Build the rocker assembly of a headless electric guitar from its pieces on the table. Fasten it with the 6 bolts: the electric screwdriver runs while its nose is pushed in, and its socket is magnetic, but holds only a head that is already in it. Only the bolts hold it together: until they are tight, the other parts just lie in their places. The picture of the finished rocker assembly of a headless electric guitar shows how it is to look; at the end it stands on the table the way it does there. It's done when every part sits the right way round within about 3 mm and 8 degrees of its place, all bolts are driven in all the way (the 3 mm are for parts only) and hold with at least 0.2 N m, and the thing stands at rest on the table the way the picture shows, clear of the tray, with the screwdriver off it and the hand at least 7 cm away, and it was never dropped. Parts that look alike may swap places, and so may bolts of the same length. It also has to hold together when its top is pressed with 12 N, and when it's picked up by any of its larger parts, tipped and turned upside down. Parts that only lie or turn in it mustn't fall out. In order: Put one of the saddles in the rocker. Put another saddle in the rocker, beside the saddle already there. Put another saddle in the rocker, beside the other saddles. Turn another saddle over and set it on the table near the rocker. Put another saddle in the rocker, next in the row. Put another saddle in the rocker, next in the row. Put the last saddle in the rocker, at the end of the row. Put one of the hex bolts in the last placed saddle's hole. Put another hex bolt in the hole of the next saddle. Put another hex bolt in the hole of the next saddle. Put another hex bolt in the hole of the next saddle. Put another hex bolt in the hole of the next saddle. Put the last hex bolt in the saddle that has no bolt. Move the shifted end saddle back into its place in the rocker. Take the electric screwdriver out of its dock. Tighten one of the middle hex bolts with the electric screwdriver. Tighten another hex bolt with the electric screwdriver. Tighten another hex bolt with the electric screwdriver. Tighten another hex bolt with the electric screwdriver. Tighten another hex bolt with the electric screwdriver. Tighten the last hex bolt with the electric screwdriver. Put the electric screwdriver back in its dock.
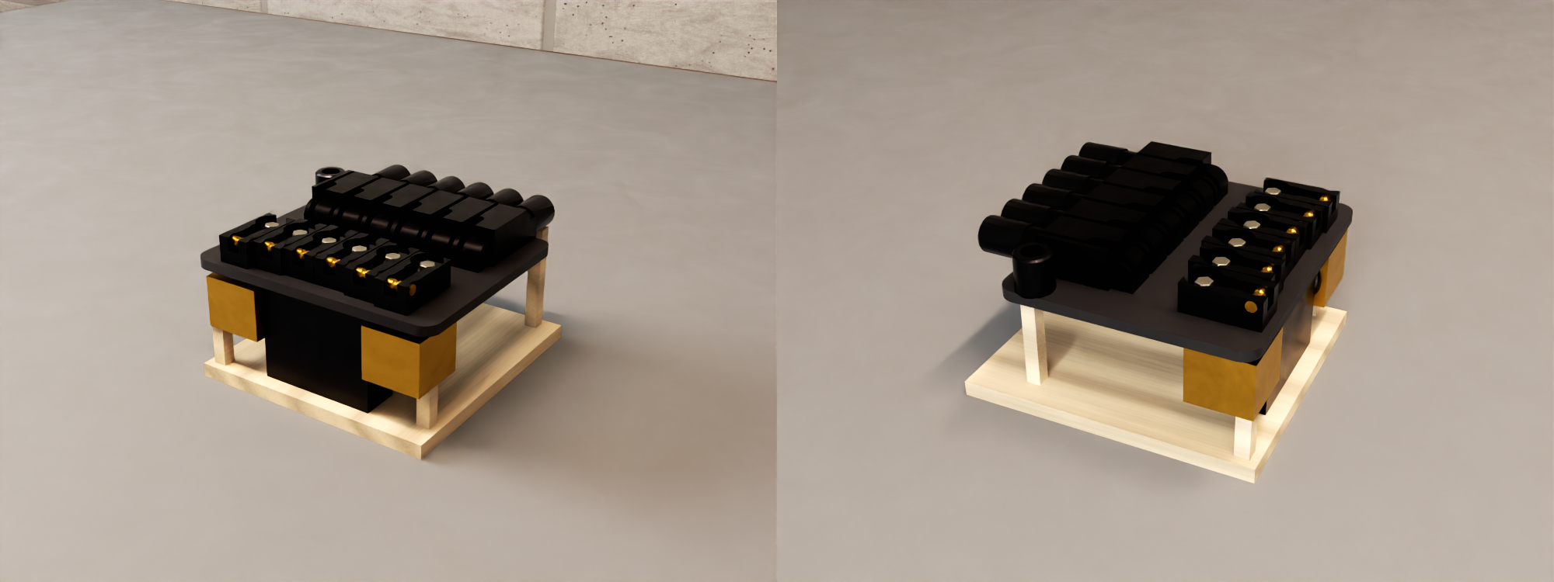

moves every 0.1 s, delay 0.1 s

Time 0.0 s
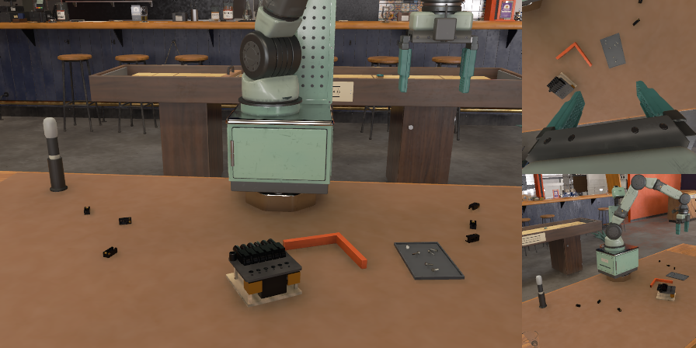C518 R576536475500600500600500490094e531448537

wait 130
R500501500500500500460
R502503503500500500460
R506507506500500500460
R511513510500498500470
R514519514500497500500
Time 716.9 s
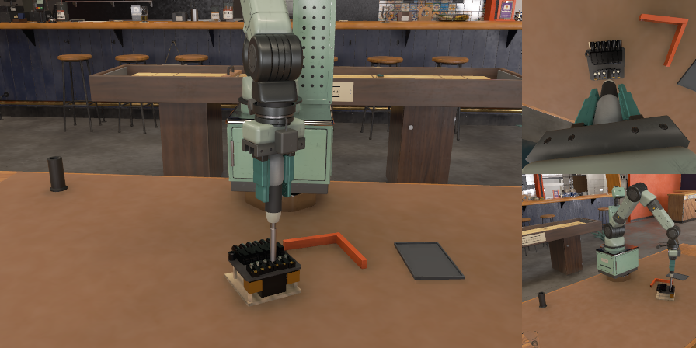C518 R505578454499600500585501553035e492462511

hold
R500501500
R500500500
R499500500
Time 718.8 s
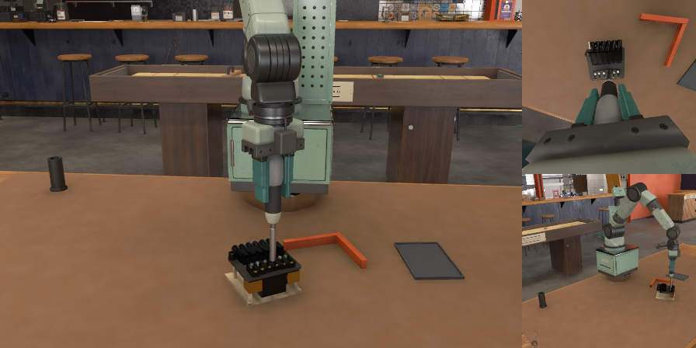C518 R505578454500600500585500553035e492462511

R500503500
R500503500
R500504500
hold
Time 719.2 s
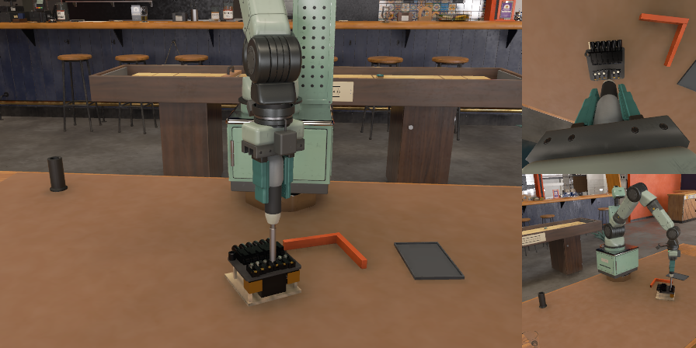C518 R505579454500600500585500553035e492462510

hold
R500503500
hold
R500504500
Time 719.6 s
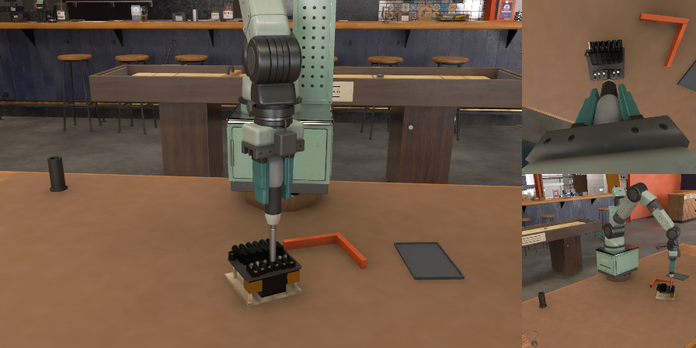C518 R505579454500600500585500553035e492462510

hold
hold
hold
hold
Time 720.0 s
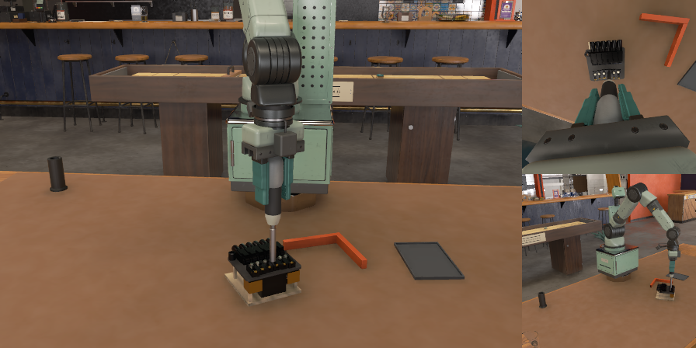C518 R505579454500600500585500553035e492462510

hold
R500504500
hold
hold
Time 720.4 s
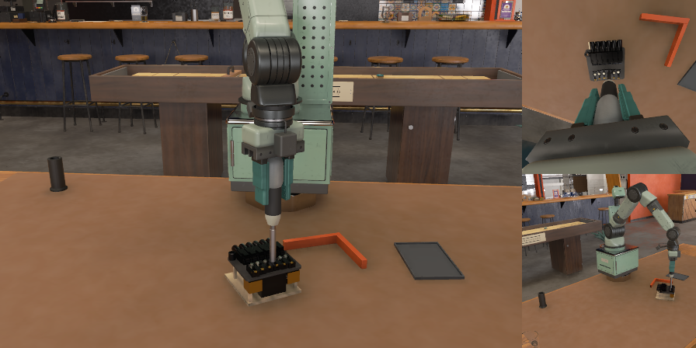C518 R505579454500600500585500553035e492463510

hold
hold
R500504500
hold
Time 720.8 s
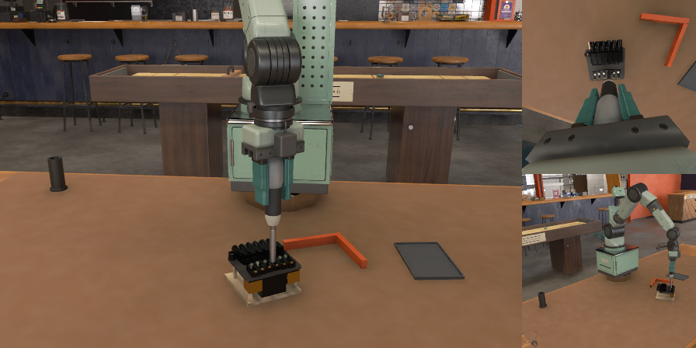C518 R505580454500600500585500553035e492463510

hold
hold
hold
hold
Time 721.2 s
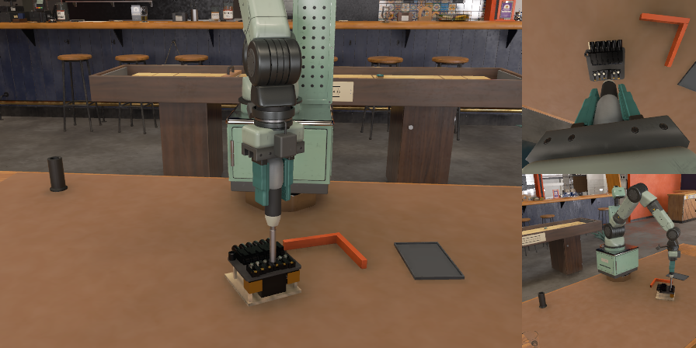C518 R505580454500600500585500553035e492463510

R500504500
hold
hold
hold
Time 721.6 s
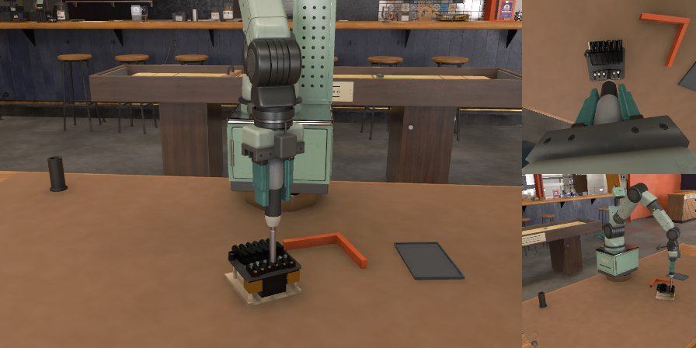C518 R505580454500600500584500553035e492463510

hold
R500504500
hold
hold
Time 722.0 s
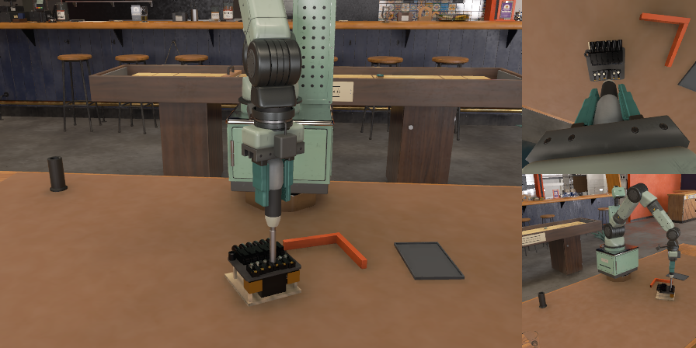C518 R505580454500600500585500553035e492463510

hold
hold
R500504500
hold
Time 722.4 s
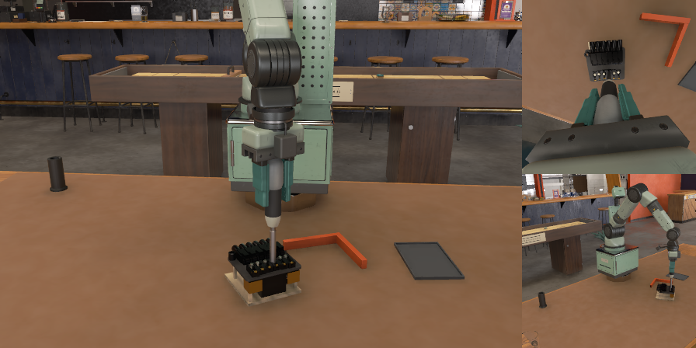C518 R505580454500600500585500553035e492463510

hold
hold
hold
R500504500
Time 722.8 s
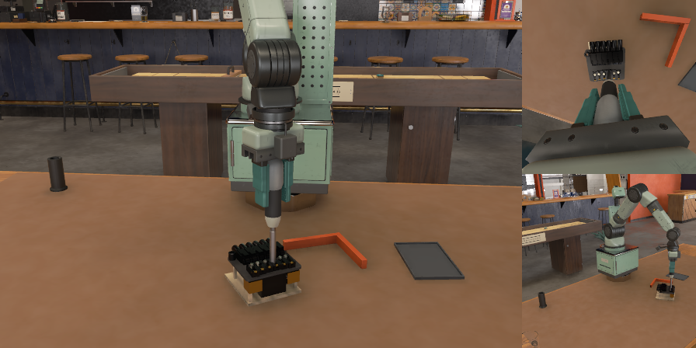C518 R505580454500600500584500554035e492463509

hold
hold
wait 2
Re517499498
hold
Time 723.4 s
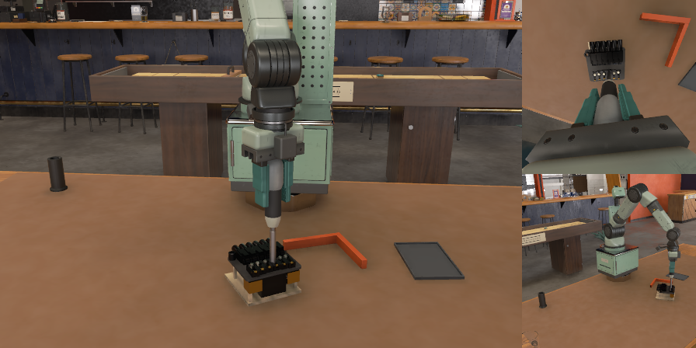C518 R505580454500600500584500553035e493463509

hold
hold
hold
hold
